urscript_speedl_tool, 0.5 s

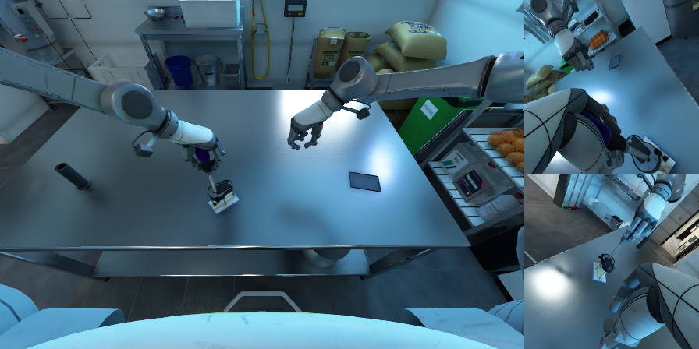R 128 439 450, 0 100 0, -98 0 -18, 4, tips 17 36 122, 19 65 124, 7 47 80, -11 43 72. L -160 423 361, -7 100 3, -94 -6 -34, 20, tips 16 -32 133, 26 -69 135, 7 -68 134, -11 -46 60. Base. Head 0 52. Camera 641, 0 79 61, 100 0 0

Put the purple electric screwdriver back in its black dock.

speedl(in_tool([0.000, 0.001, 0.000, 0.00, 0.00, 0.00]), a=5) # right
rq_move(246) # right
set_thumb([0.000, 0.000, 0.000]) # right
set_index([0.000, 0.000, 0.000]) # right
set_middle([0.000, 0.000, 0.000]) # right
set_ring([0.000, 0.000, 0.000]) # right
speedl(in_tool([-0.003, 0.004, -0.059, -0.02, 0.01, 0.00]), a=5) # left
rq_move(242) # left
set_thumb([0.000, 0.000, 0.000]) # left
set_index([0.000, 0.000, 0.000]) # left
set_middle([0.000, 0.000, 0.000]) # left
set_ring([0.000, 0.000, 0.000]) # left
set_base([0.000, 0.000, 0.000])
set_head([0.00, 0.00])
